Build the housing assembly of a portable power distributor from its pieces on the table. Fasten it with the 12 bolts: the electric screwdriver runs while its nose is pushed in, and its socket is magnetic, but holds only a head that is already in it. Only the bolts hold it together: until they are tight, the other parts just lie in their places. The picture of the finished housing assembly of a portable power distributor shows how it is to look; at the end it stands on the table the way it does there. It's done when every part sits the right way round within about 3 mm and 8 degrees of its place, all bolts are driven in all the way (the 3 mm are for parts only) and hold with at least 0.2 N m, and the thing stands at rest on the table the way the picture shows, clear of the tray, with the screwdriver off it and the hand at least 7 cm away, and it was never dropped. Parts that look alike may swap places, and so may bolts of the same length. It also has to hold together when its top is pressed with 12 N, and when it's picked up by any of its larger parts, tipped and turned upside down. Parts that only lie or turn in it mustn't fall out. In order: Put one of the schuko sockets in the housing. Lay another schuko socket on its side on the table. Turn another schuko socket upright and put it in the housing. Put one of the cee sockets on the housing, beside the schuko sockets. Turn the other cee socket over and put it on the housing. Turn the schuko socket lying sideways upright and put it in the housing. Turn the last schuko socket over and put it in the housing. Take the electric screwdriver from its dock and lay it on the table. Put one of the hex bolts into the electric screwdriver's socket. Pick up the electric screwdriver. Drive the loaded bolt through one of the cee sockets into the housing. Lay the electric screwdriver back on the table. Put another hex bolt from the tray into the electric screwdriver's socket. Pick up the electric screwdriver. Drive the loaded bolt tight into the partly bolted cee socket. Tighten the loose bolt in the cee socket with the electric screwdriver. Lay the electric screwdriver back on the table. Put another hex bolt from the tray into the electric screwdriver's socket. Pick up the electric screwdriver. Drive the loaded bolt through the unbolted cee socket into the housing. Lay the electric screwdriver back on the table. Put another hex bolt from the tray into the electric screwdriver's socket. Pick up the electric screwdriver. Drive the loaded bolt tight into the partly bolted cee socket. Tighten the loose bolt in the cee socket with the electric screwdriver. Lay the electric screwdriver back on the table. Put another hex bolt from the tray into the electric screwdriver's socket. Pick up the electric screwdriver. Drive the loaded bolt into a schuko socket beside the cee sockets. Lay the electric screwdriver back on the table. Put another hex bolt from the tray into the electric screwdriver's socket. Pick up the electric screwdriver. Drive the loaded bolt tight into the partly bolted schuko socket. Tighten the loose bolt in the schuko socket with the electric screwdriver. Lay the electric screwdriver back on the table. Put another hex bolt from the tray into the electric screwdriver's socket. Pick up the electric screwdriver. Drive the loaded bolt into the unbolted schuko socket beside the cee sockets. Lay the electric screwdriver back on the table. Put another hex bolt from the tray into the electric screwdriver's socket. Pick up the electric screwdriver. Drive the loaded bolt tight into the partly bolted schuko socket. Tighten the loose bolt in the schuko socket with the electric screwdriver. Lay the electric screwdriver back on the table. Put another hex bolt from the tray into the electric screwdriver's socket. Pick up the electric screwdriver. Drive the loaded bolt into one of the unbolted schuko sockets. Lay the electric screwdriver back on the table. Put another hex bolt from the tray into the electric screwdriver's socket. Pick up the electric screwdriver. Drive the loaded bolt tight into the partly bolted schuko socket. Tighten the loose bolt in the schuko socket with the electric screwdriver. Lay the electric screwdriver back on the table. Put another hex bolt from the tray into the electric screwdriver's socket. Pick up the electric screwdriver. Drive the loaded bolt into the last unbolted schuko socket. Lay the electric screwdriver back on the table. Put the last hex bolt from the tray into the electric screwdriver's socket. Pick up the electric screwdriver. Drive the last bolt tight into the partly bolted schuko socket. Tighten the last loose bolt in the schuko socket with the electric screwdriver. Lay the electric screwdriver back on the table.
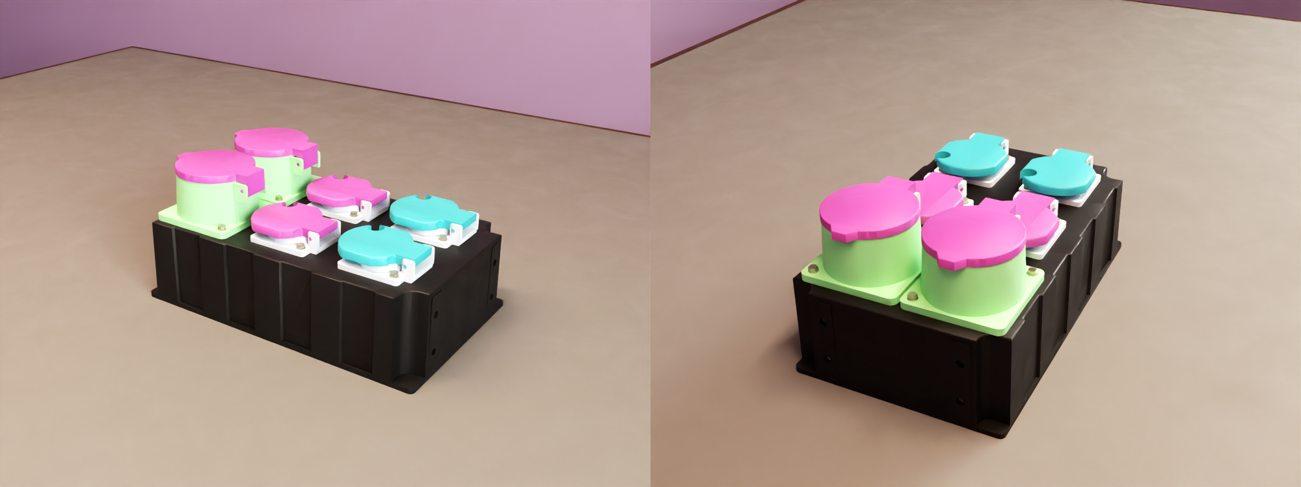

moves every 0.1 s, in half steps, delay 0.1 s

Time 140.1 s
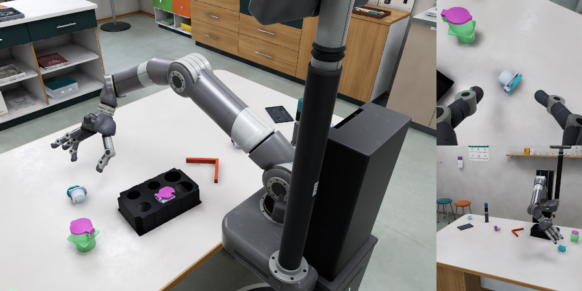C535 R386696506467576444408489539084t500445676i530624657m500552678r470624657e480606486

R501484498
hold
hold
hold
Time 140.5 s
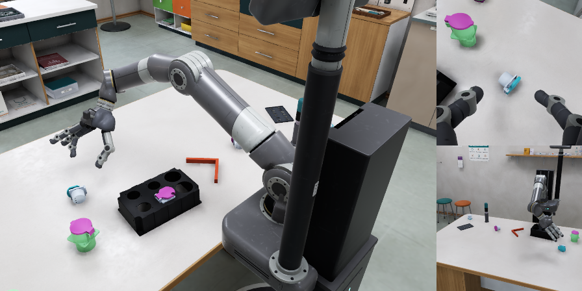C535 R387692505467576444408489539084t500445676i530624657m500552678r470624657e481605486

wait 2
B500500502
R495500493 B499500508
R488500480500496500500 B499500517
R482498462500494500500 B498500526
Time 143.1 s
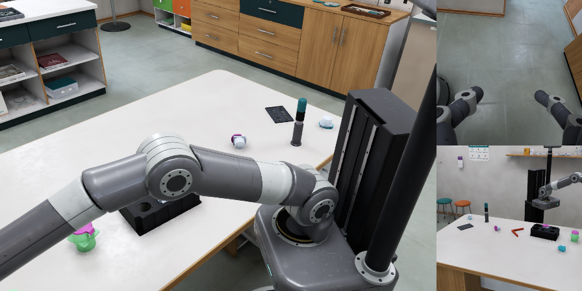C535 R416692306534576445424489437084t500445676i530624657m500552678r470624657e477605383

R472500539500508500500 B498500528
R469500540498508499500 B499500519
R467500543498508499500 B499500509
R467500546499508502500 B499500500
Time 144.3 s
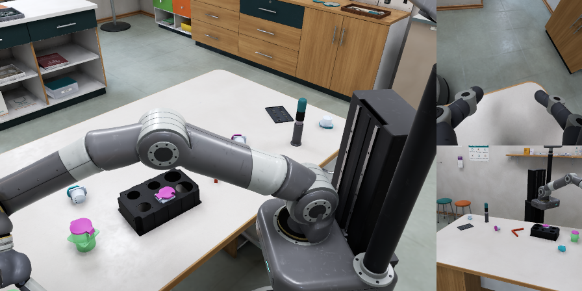C535 R391692355517576438409489461084t500445676i530624657m500552678r470624657e472605404

R490500536500506500500 B500500430
R494500532500506500500 B500500426
R495498527499504502500 B500500423
R496500523499504502500 B500500420
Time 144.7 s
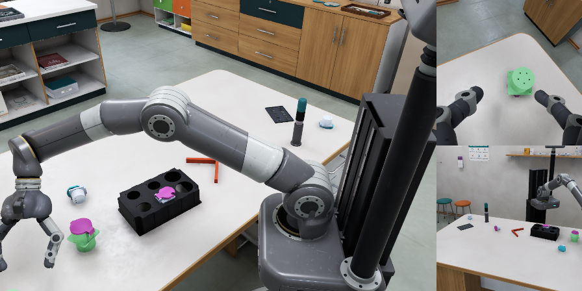C535 R380692403500576435402489486084t500445676i530624657m500552678r470624657e471605429

R500500518 B500500419
R501498511 B500500420
R500498503 B500500422
R500500494 B500500424
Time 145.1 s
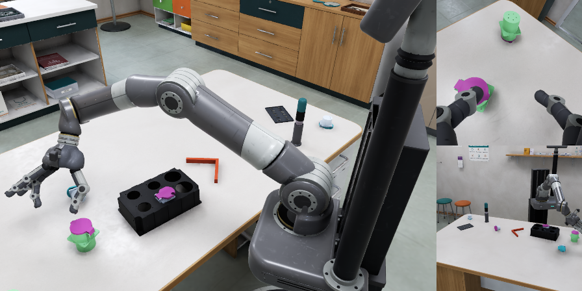C535 R382692453483576437401488512084t500445676i530624657m500552678r470624657e477605455

R499500489 B500500426
R496500486500498500500e493500486 B501500431
R494500479500496500500 B501500437
R488500471500496500500 B500500443
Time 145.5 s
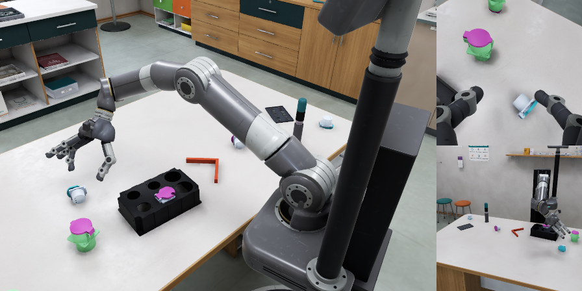C535 R393692491471576442406488532084t500445676i530624657m500552678r470624657e486605474

R487500468500496500500 B500500450
R485498464500494500500 B500500458
R479500459501492498500 B500500466
R478500458501492498500 B500500475
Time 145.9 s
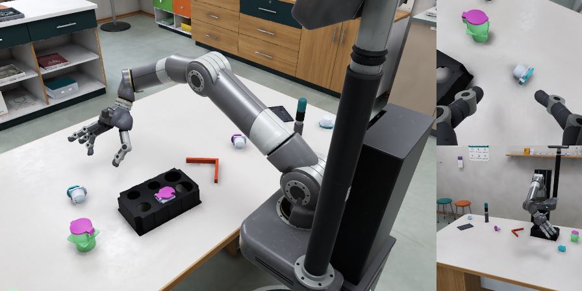C535 R402692510465576445410489542084t500445676i530624657m500552678r470624657e494605485

R478500455500492500500 B500500484
R477500452500492500500
R476500454500494500500 B508500499
R480500462500494500500 B523500501
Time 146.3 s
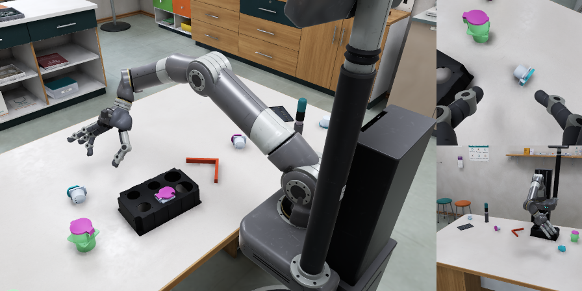C535 R399691505466576445409488540084t500445676i530624657m500552678r470624657e492605484

R486504483 B538500500
R494504495 B546500500
B546500500
R500498497 B538500500
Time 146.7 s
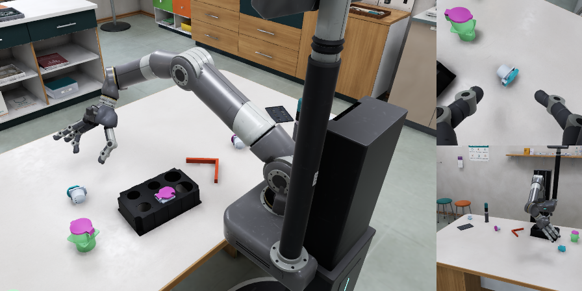C535 R385692513467576444408489538084t500445676i530624657m500552678r470624657e482605492

B523500500
hold
hold
hold
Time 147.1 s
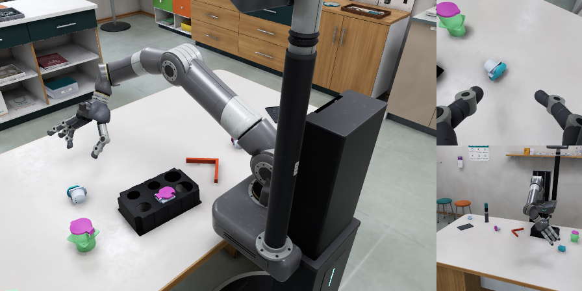C535 R380692519467576444408489538084t500445676i530624657m500552678r470624657e474605500

hold
hold
hold
hold
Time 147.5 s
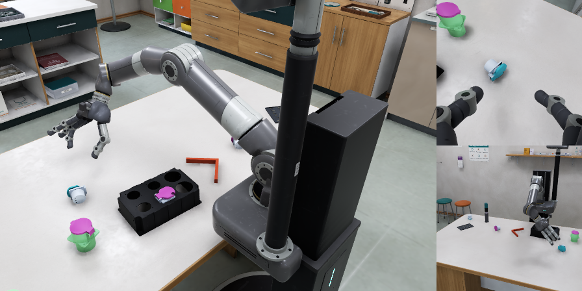C535 R379692519467576444408489538084t500445676i530624657m500552678r470624657e474605500

hold
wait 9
Rt500501500m500499500
R507500504
R519500508
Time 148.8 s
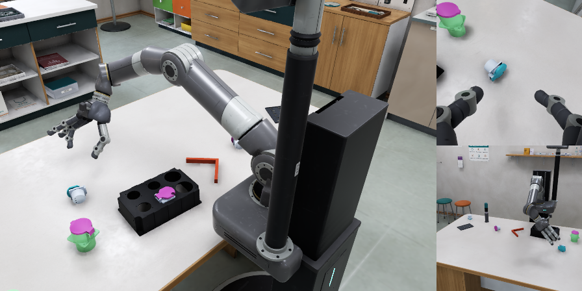C535 R380692519467576444408489538083t500446676i530624657m500552678r470624657e474604500

R538502516500498500500
R556502523500496500500
R571504533500494500500
R583506541497494500500
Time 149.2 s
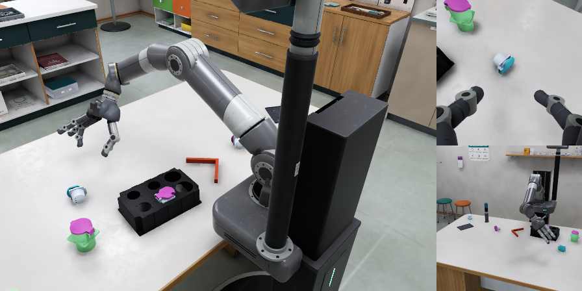C535 R391692524468576443407488536083t500446676i530624657m500552678r470624657e480600502

R588508548498494499500
R590508552498492499500
R591504550498492499500
R591502550498492499500
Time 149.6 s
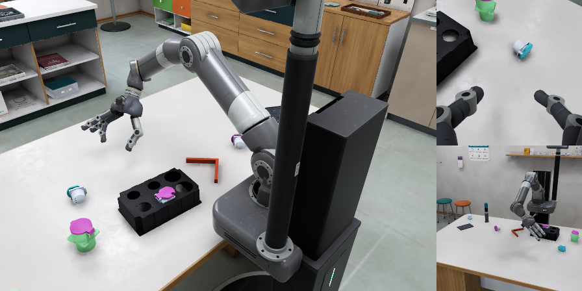C535 R409694534470575441406488532083t500446676i530624657m500552678r470624657e486598507

R592502549498492499500e532496524
R595508546498494499500
R595510546498494499500
R594510550498492499500
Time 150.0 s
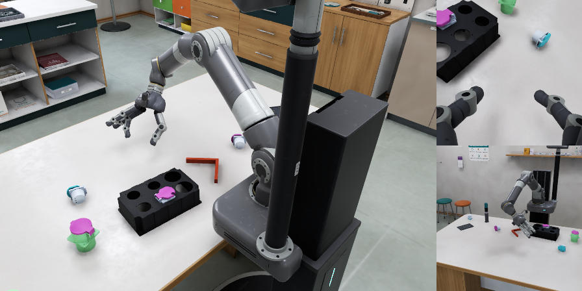C535 R429695544473575440405488528083t500446676i530624657m500552678r470624657e494596512

R592508549498492499500
R591506547498494499500
R591506547500494500500
R591508550500492500500
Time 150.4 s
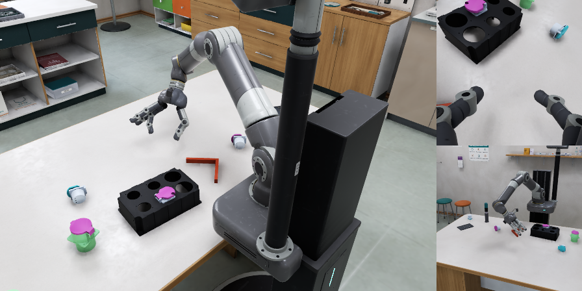C535 R450697555476575438404488523083t500446676i530624657m500552678r470624657e503597519

R592508549498492499500e531522528
R595506548498494499500
R595506546498494499500
R599506544498492499500
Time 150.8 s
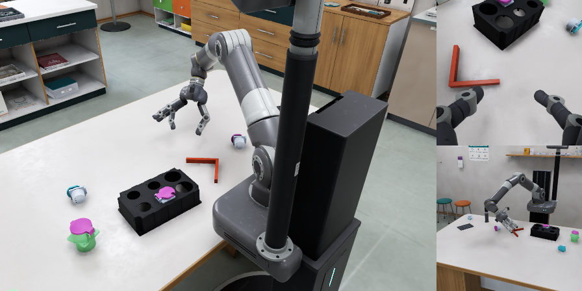C535 R473698567479574436402488518083t500446676i530624657m500552678r470624657e514602527

R596508541498492499500
R593508541498494499500
R592506543498494499500
R592506549498494499500
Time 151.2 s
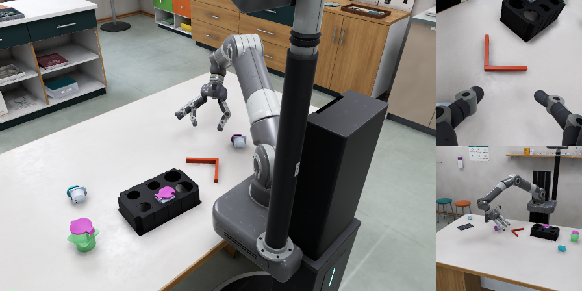C535 R495700576482574435402488513083t500446676i530624657m500552678r470624657e523608533

R590506549500494500500
R586506546500492500500
R583508541498492499500
R576512537498494499500
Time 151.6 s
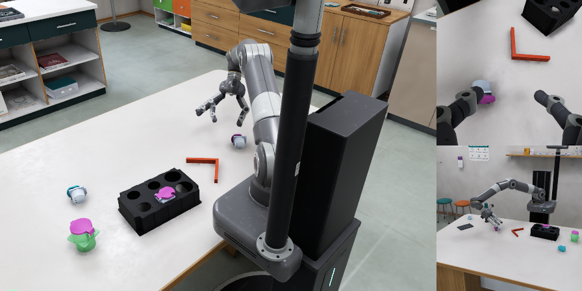C535 R514701587485574434401488508083t500446676i530624657m500552678r470624657e532619539

R559522529
R540534521500498500500
R521538512
R509534508498498499500
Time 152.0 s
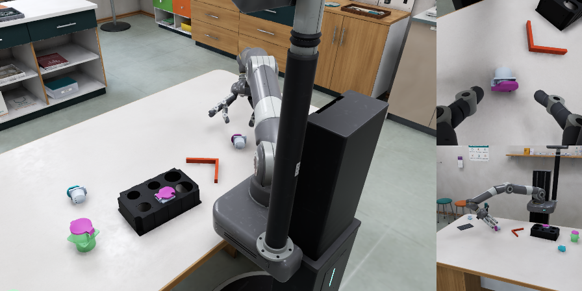C535 R524706591486573433401487507083t500446676i530624657m500552678r470624657e536628542

R502526501
R498518499
R498508499
hold
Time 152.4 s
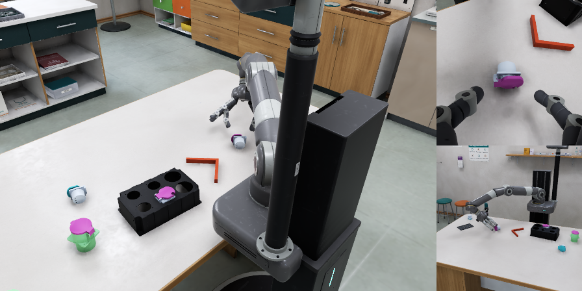C535 R524711592487573433401488506083t500446676i530624657m500552678r470624657e537634544

hold
hold
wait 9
R500502497
R496506492
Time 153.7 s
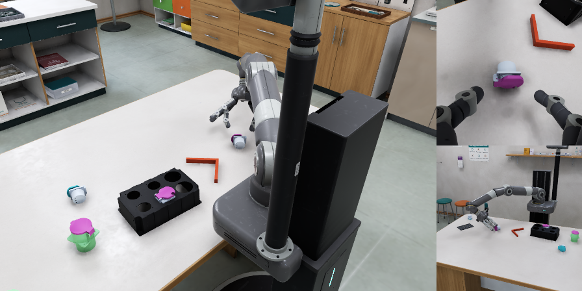C535 R524712592487573433401488506083t500446676i530624657m500552678r470624657e536634544

R494512485
R494524479
R495534472e488480495
R496532471
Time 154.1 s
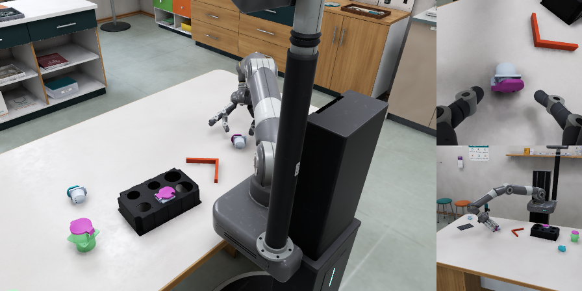C535 R523717587487573432401488506083t500446676i530624657m500552678r470624657e535629542

R495524475500500500500
R499518483
R499512492
hold
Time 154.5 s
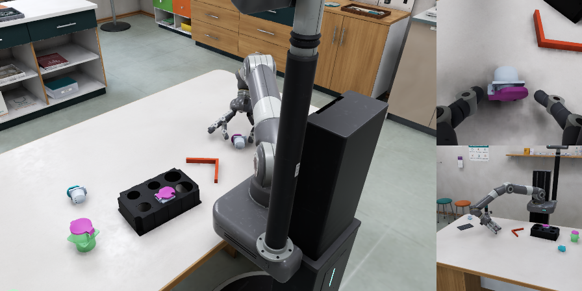C535 R522721583487572432401488506083t500446676i530624657m500552678r470624657e534627542

hold
R500500500m500499500
Rt500509500m500491500
Rt500512500m500488500
Rt500512500m500488500
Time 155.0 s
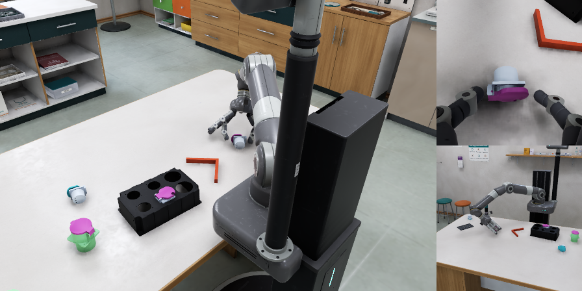C535 R522721583487573432401488506074t500450676i530624657m500547678r470624657e534627542

Rt500507500m500494500
Rt500502499i500499501m500496499r500499501
Rt500507498i500494505m500488497r500493506
Rt500512497i500493506m500480495
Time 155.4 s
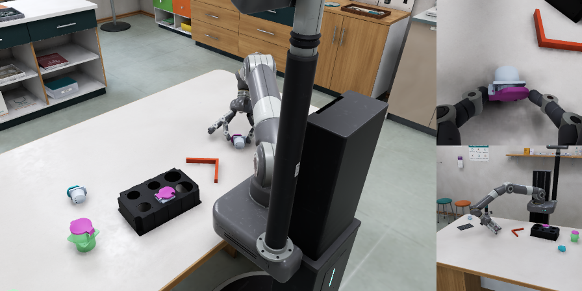C535 R522721583487573432401488506062t500456676i530624657m500541678r470624657e534627542

Ri500492506m500481496r500492506
Rt500515498i500492506m500479496r500492506
Ri500492506r500492506
Ri500492505r500492505
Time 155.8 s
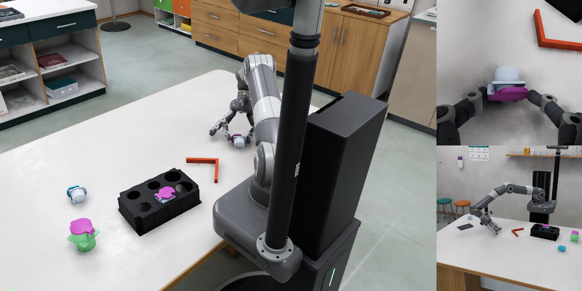C535 R522721583487573432401488506059t500457675i530615665m500539677r470615665e534627542

Ri500492505r500492505
Ri500492505r500492505
Ri500492505r500492505
Ri500492504r500492504
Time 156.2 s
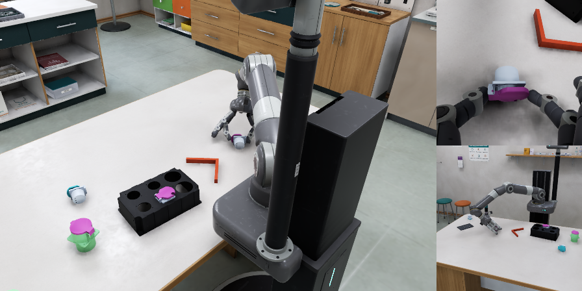C535 R522721583487573432401488506059t500457676i530604672m500540678r470604672e534627542

Ri500495502
Ri500497501r500496502
Ri500496501r500496501
Rr500497501
Ri500498501
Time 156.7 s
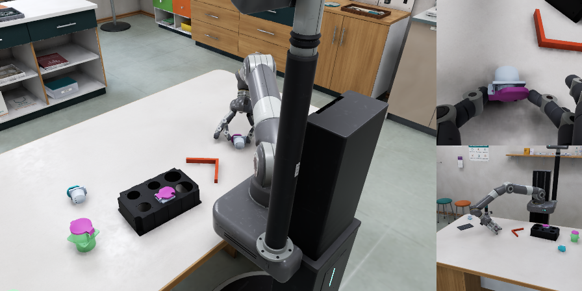C535 R522721583487573432401488506059t500457676i530595676m500540678r470594676e534627542

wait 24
R497494497
R494484495503502500500
R482474487508508499500
R467468480515516497500
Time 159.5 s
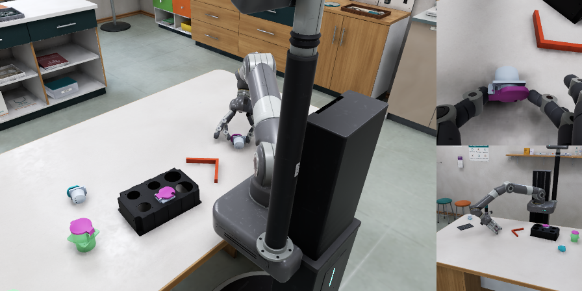C535 R522720582487573433401488506059t500457676i530595676m500540678r470594676e534624541

R452468473521522497500
R445470467527528496500
R436472462531532494500
R425472456533534491500
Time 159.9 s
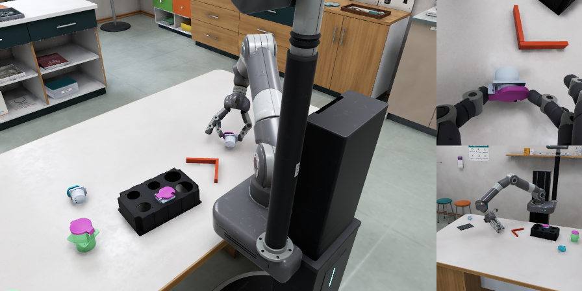C535 R512714577479582447403489521059t500458676i530595676m500540678r470594676e531603531

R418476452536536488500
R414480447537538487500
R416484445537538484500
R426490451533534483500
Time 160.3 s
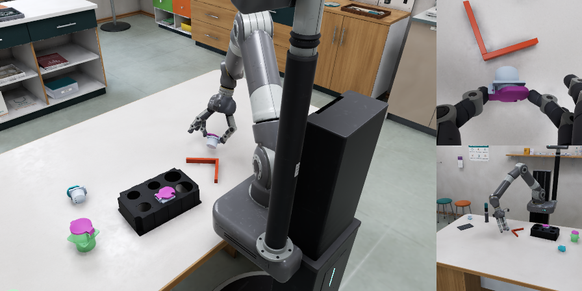C535 R494710567476594477411488544059t500458676i530595676m500540678r470594676e523580509

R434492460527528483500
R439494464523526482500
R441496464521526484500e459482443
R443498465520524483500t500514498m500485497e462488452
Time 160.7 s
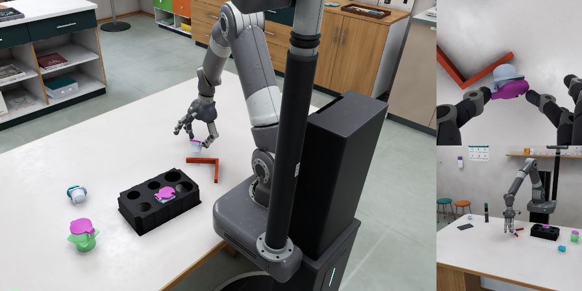C535 R479708558486599502422488562041t500464675i530595676m500528676r470594676e513570490

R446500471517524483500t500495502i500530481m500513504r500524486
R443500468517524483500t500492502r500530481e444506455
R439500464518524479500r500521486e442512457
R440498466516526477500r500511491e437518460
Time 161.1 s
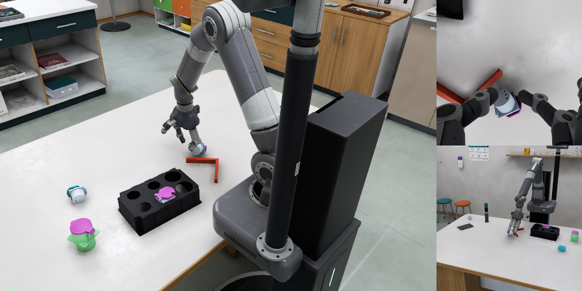C535 R465708550502598519435487575041t500466675i530621661m500531677r470618663e500570478

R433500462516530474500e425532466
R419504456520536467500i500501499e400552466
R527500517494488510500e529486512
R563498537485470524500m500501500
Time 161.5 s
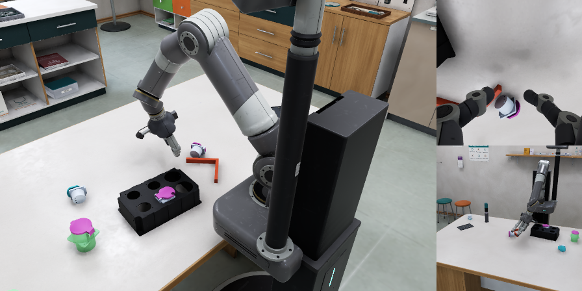C535 R453707543524593527450488586047t500464676i530624657m500534678r470624657e487576472

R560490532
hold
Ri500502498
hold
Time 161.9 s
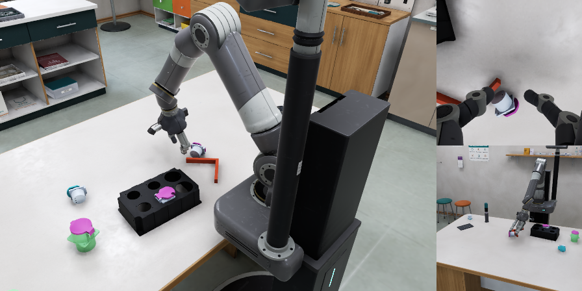C535 R460707547510597523441488580048t500464676i530623658m500535678r470624657e496571475

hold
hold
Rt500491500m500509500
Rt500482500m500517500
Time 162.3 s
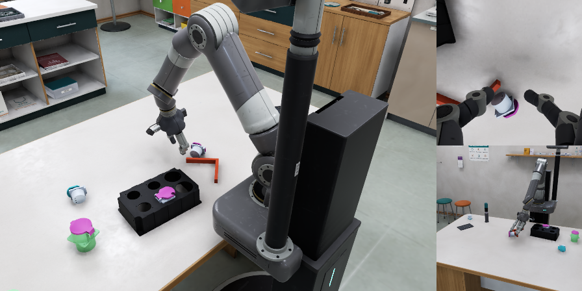C535 R460707547511597523441488580048t500464676i530623659m500535678r470624657e496571475

Rt500483500m500516500
hold
hold
Rm500502500
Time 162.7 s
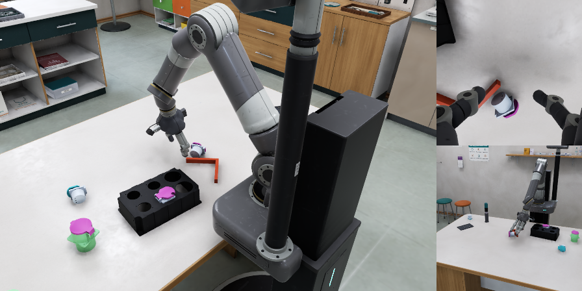C535 R460707547511597523441488580080t500448676i530623659m500551678r470624657e496571475

hold
hold
R500496500
R500488500
R498474499
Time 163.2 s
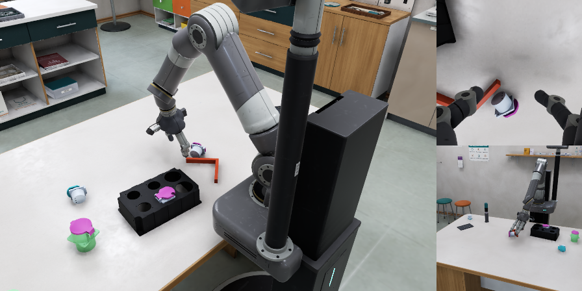C535 R460706547511597523441488580084t500446676i530623659m500552678r470624657e497571475

R498458496
R498448493
R498444493
R498446493
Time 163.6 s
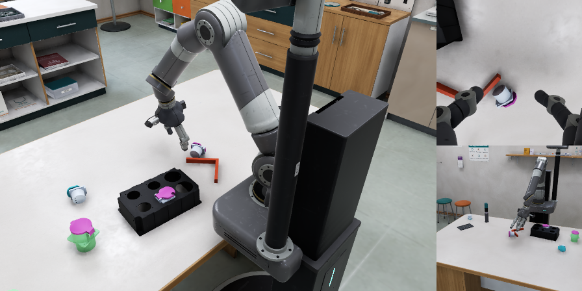C535 R460697546510597523441488580084t500446676i530623659m500552678r470624657e501568472

R500448494
R501456496
R500468497
R498482499
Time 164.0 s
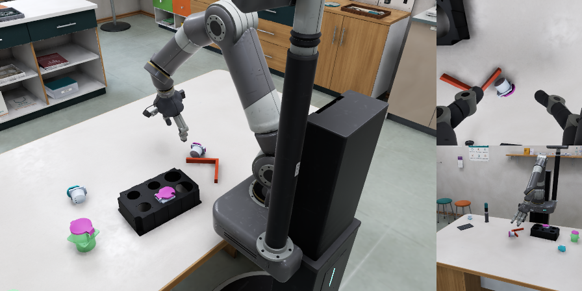C535 R460687545510597523441488580084t500446676i530623659m500552678r470624657e507564468

hold
hold
hold
hold
hold
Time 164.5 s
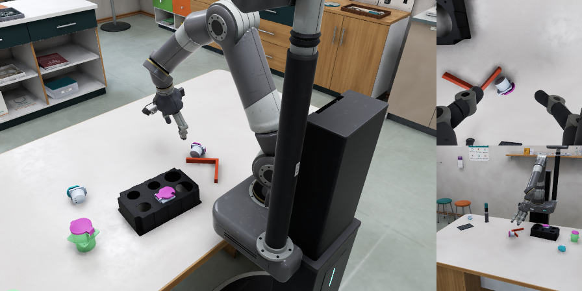C535 R460685545511597523441488580084t500446676i530623659m500552678r470624657e508564468

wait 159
R503502503499498502500t500501500m500499500
R506504508495494506500
R516508516490490512500
R523514525485484518500
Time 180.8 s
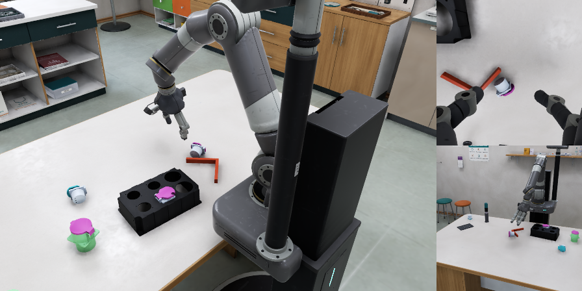C535 R460686546507598520439488578083t500446676i530623659m500552678r470624657e508564468

R528518532478478523500
R532520537475474526500
R533522538474474525500
R533524541471474525500
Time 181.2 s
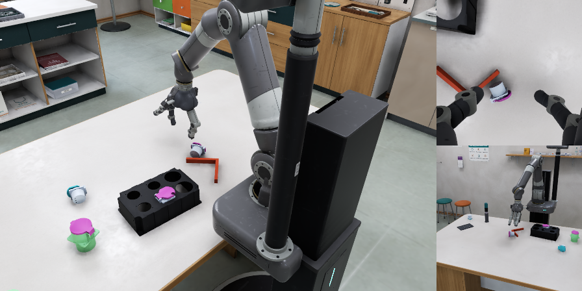C535 R466690552489599504428489568083t500446676i530623659m500552678r470624657e514564477

R535528542467472527500
R537530546464470527500
R540528549463468526500
R541530547461470525500
